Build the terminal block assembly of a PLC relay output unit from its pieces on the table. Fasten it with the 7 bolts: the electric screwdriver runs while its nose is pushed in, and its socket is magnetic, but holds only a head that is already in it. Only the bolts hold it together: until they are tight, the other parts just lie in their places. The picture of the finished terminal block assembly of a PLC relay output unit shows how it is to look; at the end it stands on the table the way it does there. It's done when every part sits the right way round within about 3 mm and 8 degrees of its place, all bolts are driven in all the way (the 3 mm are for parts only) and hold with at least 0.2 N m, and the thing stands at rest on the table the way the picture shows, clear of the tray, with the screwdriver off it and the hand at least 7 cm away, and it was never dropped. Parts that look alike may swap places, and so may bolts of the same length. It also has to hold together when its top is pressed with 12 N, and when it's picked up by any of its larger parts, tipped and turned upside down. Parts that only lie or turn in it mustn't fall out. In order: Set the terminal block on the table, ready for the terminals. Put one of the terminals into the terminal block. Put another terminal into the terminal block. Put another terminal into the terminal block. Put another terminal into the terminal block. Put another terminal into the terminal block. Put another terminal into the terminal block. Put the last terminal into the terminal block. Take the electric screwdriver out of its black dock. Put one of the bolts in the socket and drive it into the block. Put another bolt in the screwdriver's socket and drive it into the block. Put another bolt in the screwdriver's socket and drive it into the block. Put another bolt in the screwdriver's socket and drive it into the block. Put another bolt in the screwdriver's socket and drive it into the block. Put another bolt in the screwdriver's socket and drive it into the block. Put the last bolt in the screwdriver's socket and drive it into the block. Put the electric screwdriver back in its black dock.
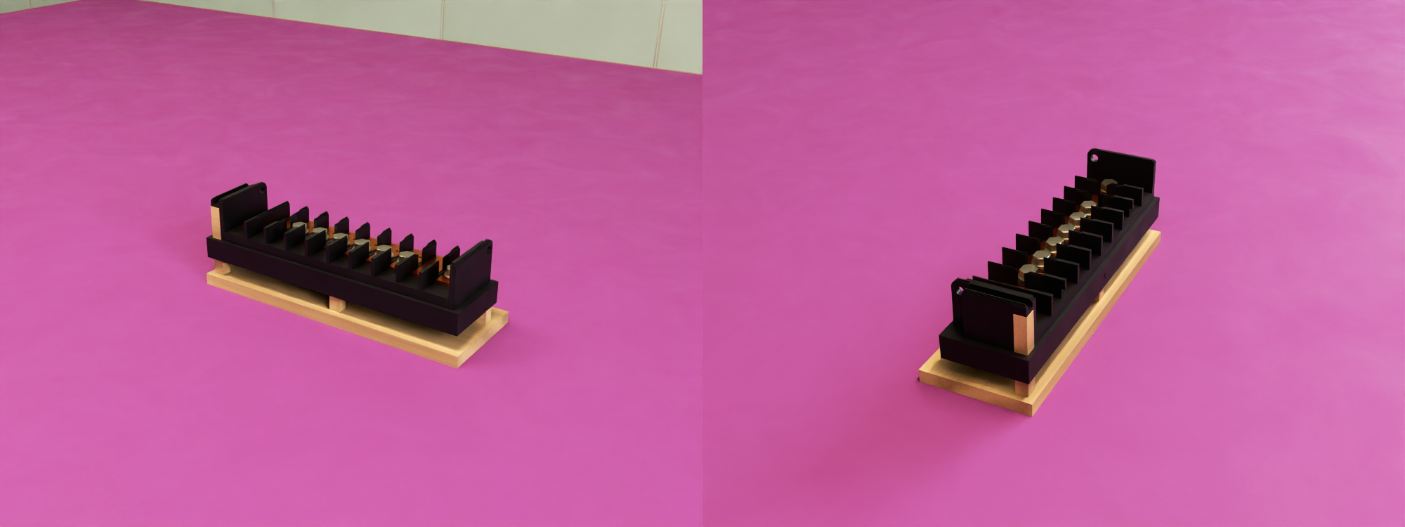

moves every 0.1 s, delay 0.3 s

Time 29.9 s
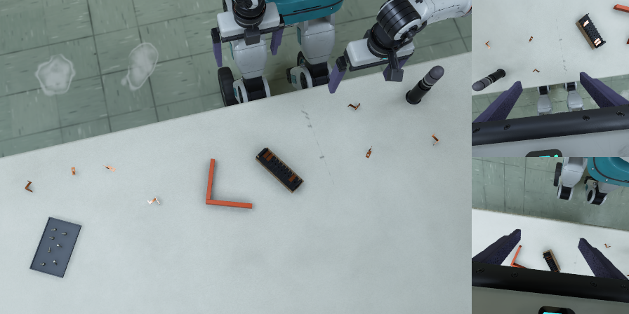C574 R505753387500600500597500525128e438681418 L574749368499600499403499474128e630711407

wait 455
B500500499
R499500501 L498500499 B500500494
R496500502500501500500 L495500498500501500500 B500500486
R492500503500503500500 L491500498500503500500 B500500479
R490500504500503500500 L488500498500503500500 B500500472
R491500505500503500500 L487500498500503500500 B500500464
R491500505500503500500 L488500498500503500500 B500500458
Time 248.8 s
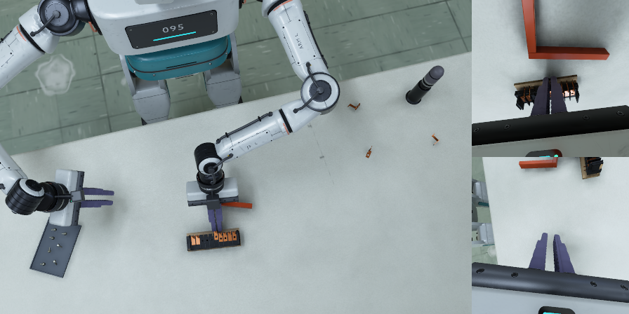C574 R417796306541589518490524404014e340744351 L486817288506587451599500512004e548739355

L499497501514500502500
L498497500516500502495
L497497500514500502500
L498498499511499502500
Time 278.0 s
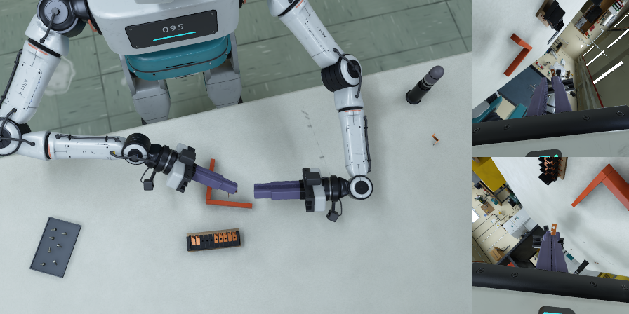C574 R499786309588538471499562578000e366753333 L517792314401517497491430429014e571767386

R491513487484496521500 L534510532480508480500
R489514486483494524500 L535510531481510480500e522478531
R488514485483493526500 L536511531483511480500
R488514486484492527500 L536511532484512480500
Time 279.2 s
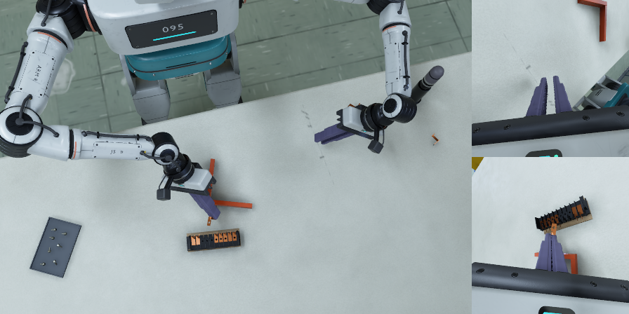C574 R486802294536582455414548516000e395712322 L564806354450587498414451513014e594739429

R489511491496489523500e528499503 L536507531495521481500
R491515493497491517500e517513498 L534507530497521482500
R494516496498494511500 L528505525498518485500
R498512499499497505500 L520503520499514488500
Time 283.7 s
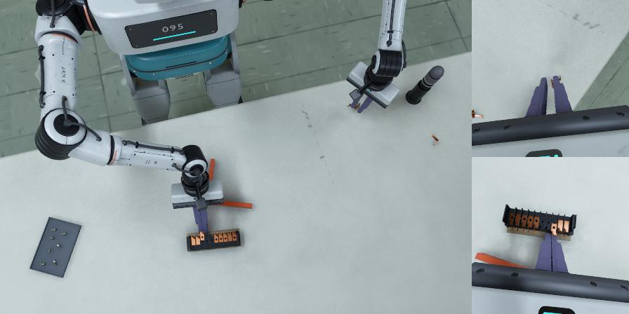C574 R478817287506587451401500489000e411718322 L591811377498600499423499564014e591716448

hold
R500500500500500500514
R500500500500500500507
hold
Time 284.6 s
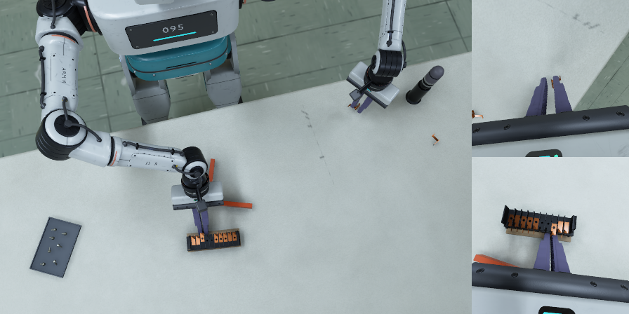C574 R479817286506587451401501489004e411718322 L591811377498600499423499564014e591716448

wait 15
R500500501
R500500502
R500499503
R500499503
R499498504
R499496504
R499495504503500500500
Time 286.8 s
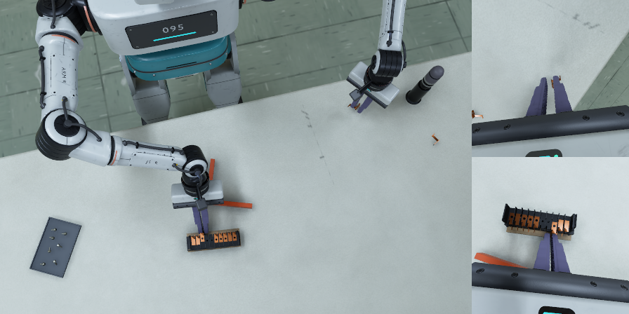C574 R478817288506587451401501489004e411718322 L591811377498600499423499564014e591716448

R498496502508500501500
R498497500512500502500
R499497500515499502500
R498497500515499502495
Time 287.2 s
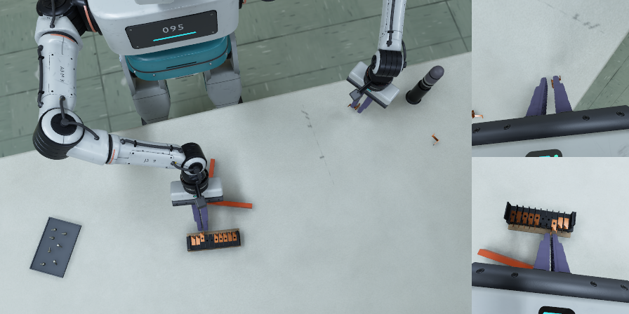C574 R478815289506589455401501489004e410716322 L591811377498600499423499564014e591716448

R498498499513499501500
R499499498509500501500e501503499
R500500498504500500500 Le500501500
Re502500501
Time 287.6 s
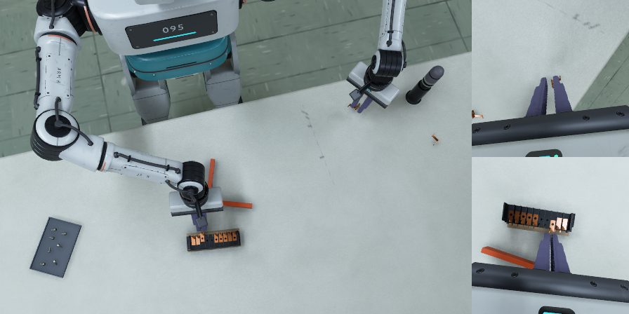C574 R477813288504597476401500487004e408719322 L591811377498600499423499564014e591716448

R500501499
R501498497
hold
R501501499
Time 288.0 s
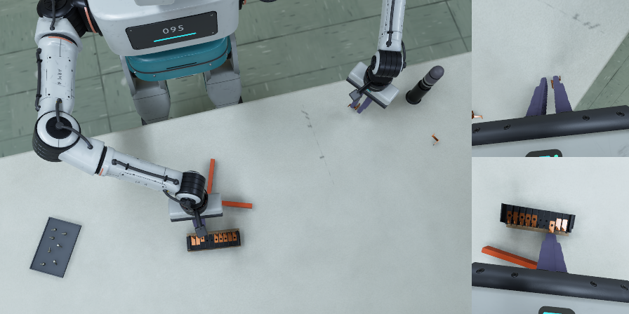C574 R477813287504598479401501488000e408719322 L591811377498600499423499564014e590717448

R502501499
R502500499
hold
R502499499
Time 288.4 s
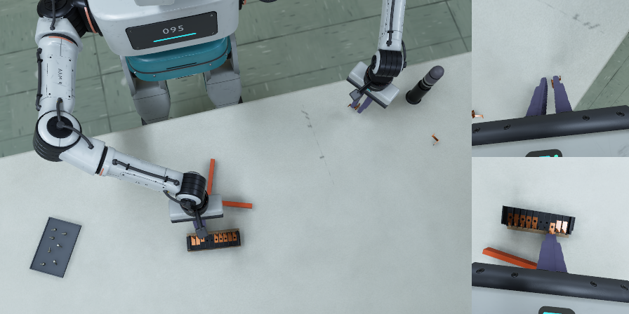C574 R478814287503598479401501488000e409719322 L591811377498600499423499564014e590717448

R502499498
R501500497
hold
R500500498
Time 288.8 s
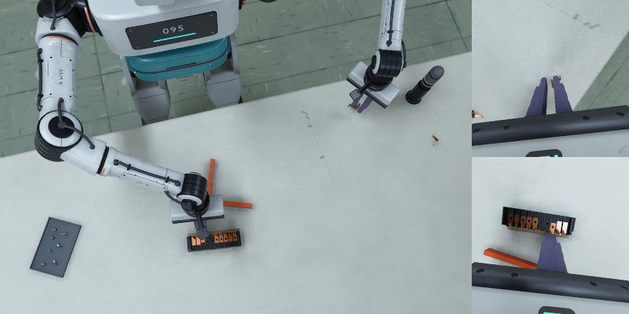C574 R478813286503598479401501488000e410719322 L591811377498600499423499564014e590717448

R500500498
R500500498
hold
hold
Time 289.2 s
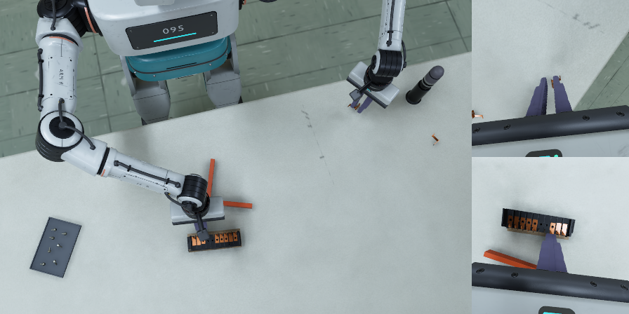C574 R478813286504598479401501488000e410720322 L591811377498600499423499564014e590717448

R500500501
R500499503
R499497504
R499494505
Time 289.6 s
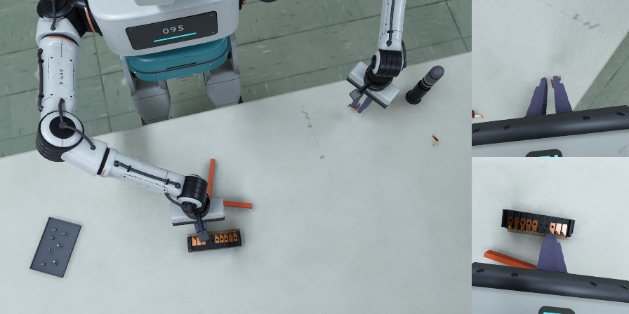C574 R478813286504598479401501488000e410720322 L591811377498600499423499564014e590717448

R499492507
R499492506
R499493504
R500495502
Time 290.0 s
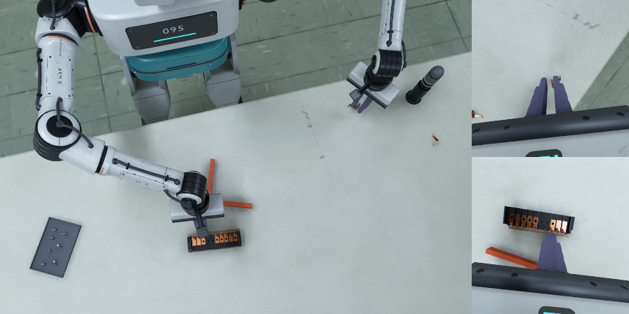C574 R478811288504598479401501487000e408718322 L591811377498600499423499564014e590717448

R500498501
hold
hold
hold
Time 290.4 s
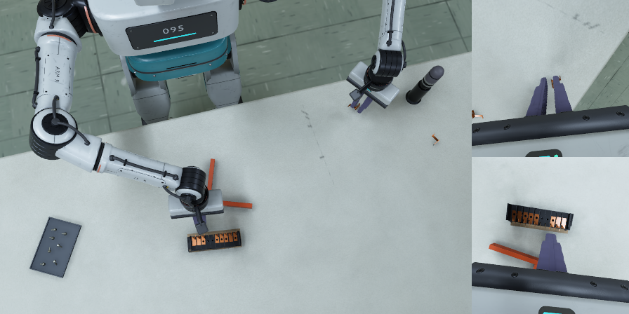C574 R478809289504598479401501488000e408716322 L591811377498600499423499564014e590717448

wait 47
L501500501
L502501503
L504504506
L507508509
L509511511
L508511511
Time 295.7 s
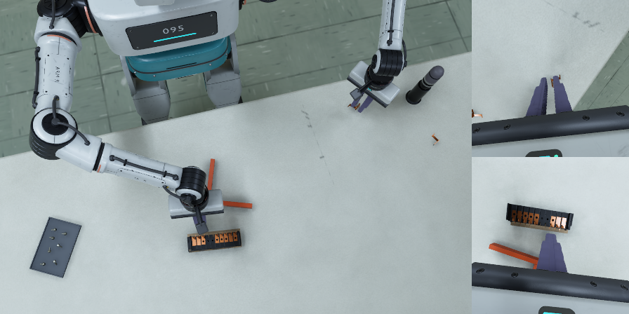C574 R478809289504598479401501488000e408716322 L592812378498600499423499564014e590716449

L505511509500501500500
L503510505
L502509502
L501507501
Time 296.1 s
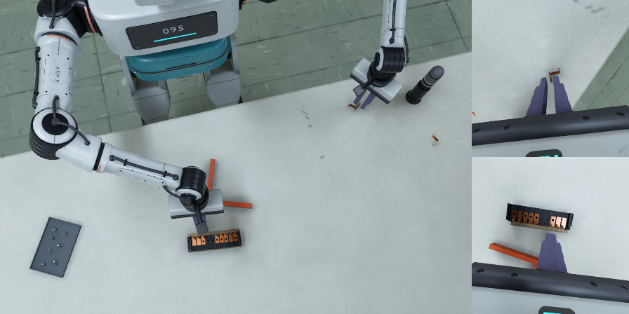C574 R478809289504598479401501488000e408716322 L595817383498600499424499565014e589714450

L500505500
hold
L500501500
L500500500500500500486
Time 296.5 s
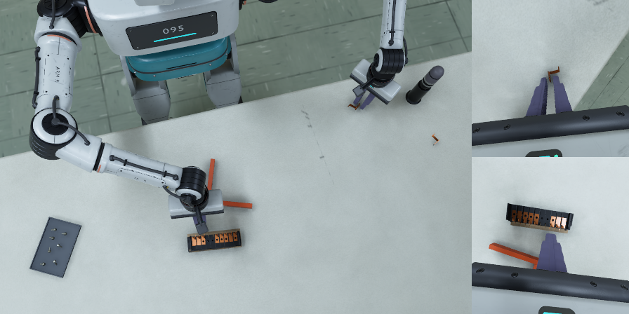C574 R478809289504598479401501488000e408716322 L596820384498600499424499565014e590715449

hold
L500500500
hold
hold
hold
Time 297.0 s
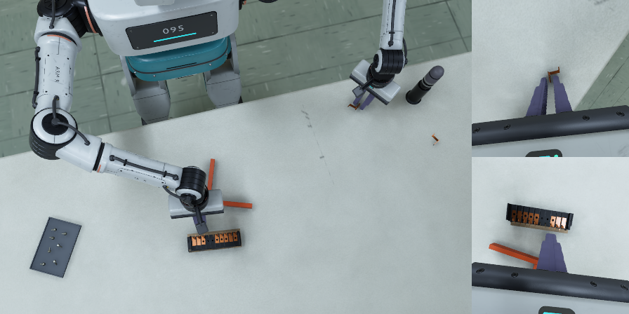C574 R478809289504598479401501488000e408716322 L596820383498600499424499565001e590715449

hold
hold
hold
hold
hold
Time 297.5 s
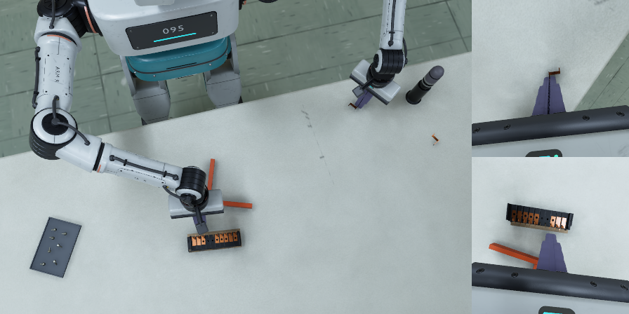C574 R478809289504598479401501488000e408716322 L596820384498600499424499565001e590715449

hold
L500498500
L500494500
L498489498500501501500
L494485495499503502500
R500498501 L487484488498507505500
R501495502501500500500 L478486481496512509500
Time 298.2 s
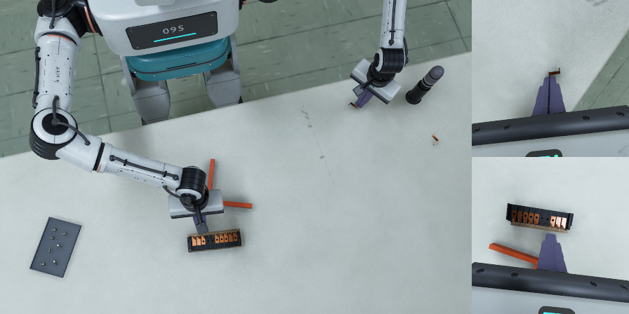C574 R478809289504598479401501488000e408716322 L595818383497600500424498565001e589714450

R505492505503499499514 L470490474494516511500
R512488511505498497512 L463493470492520513500
R519487518508497496500 L460495469491521514500
R526487526511496494500 L460494469490521513500
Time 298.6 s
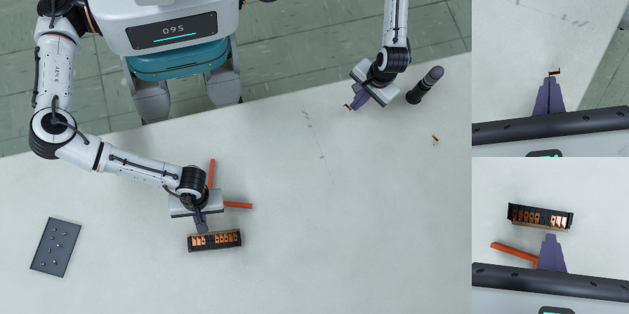C574 R479807290504598481401502487000e408716322 L586812375485599495437495578001e590716449

R531488532513495492500 L460493470488521513500
R533488534514494491500e506507500 L460493469486521513500
R533488534514494490500 L460493468485520513500
R534487535514493489500 L460492468485519513500
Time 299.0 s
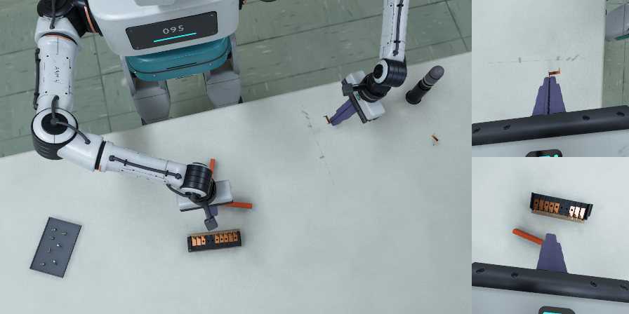C574 R490801301514599497402513482000e409718322 L568809361463592489467498594001e593725442

R533487535514493488500 L460492469484519513500
R534486535514493488500e509514500 L461492470482518513500
R535486535513494488500 L462492470481517512500e498523479
R534488533512494488500e512517502 L463493471480516511500
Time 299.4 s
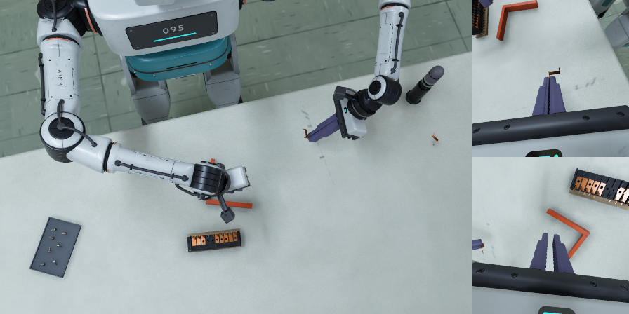C574 R506794319530592523409535477012e412723322 L547805345439577483499521598001e594736433

R529493529511495489500 L467493475482514510500
R524497523508496492500 L475493481486510508500
R517504518505497495500 L483497488491506505500
R510507511 L492499493495502503500
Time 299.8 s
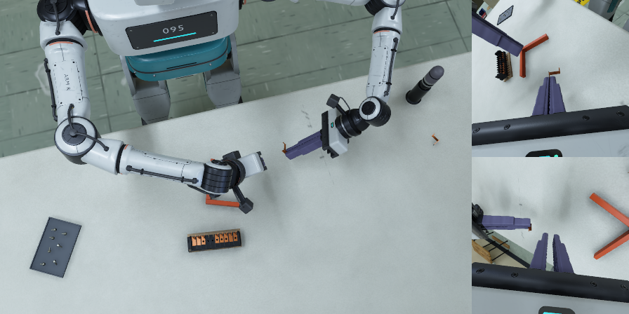C574 R519790331541582540418552477012e418730323 L533801334424562480514545588001e592747424

R505506506
R502504503 L500499499
R501502501 L500499499500500500500
L500500500
